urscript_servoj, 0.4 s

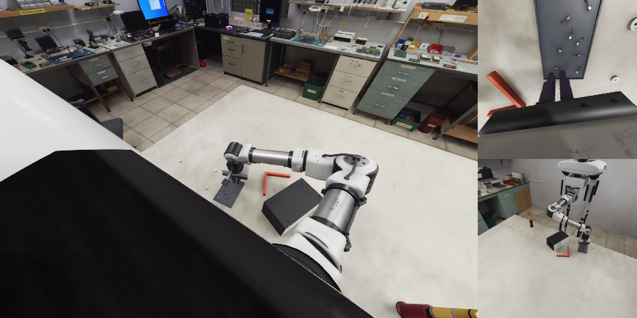R joints 14 86 -109 115 -107 74 -98, 573 296 44, 8 3 -100, -37 93 0, 10. Torso joints 684. Base. Head 35 50. Camera 233 44 711, 53 37 -77, 57 -82 0
servoj([0.2527, 1.4973, -1.8959, 2.0013, -1.8682, 1.2972, -1.7070])
rq_move(232)
set_torso([0.684])
set_base([0.000, 0.000, 0.0000])
set_head([0.6106, 0.8717])

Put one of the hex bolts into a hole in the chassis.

servoj([0.2543, 1.4881, -1.9153, 2.0130, -1.8896, 1.2876, -1.6981])
set_head([0.6086, 0.8720])
